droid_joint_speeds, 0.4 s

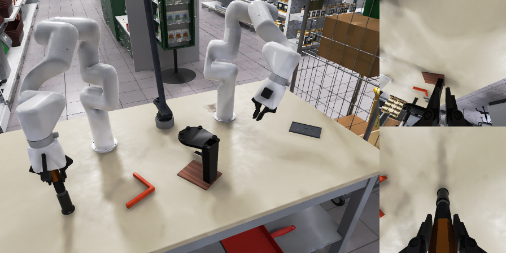R joints -44 -9 17 136 3 53 -26, 421 -513 174, 0 0 -100, -6 -100 0, 37. L joints 41 -29 -47 141 6 61 -63, 415 299 223, 1 -44 -90, 86 46 -22, 10. Camera 1282 -328 856, -78 29 -55, 36 93 -3

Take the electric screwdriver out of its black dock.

[0.00, 0.00, 0.00, 0.00, 0.00, 0.00, 0.00, 0.77, -0.47, -0.05, -0.02, 0.07, -0.36, 0.11, 0.16, 0.89]
